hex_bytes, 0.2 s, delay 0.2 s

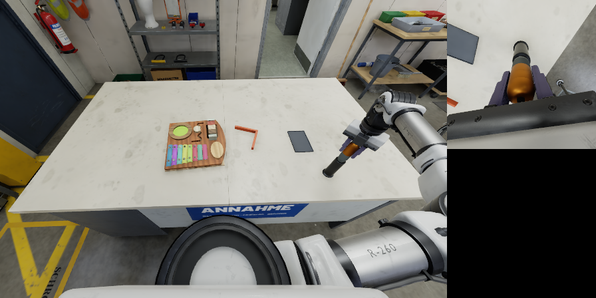R 487 514 388, 1 100 -1, 65 -2 -76, 35. Base. Head 0 52. Camera 683, 0 79 62, 100 0 0

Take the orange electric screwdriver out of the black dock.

7F880564B800800800FFF800800800800800
